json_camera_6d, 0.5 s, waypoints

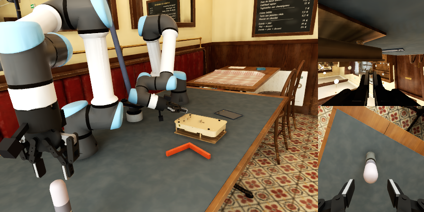R -230 137 469, 6 94 33, -98 -1 20, 61. L 128 20 1172, 95 26 14, -5 -31 95, 6. Camera 1257, -6 -95 -32
{"right": {"position": [-0.230, 0.137, 0.469], "rotation": [-0.188, 0.333, -0.924, -0.981, -0.008, 0.196], "gripper": 0.061}, "left": {"position": [0.128, 0.020, 1.172], "rotation": [-0.294, 0.913, 0.283, -0.051, -0.311, 0.949], "gripper": 0.006}}

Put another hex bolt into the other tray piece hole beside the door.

{"right": {"position": [-0.230, 0.136, 0.469], "rotation": [-0.194, 0.328, -0.924, -0.979, -0.011, 0.202], "gripper": 0.061}, "left": {"position": [0.127, 0.026, 1.173], "rotation": [-0.295, 0.913, 0.283, -0.052, -0.311, 0.949], "gripper": 0.000}}
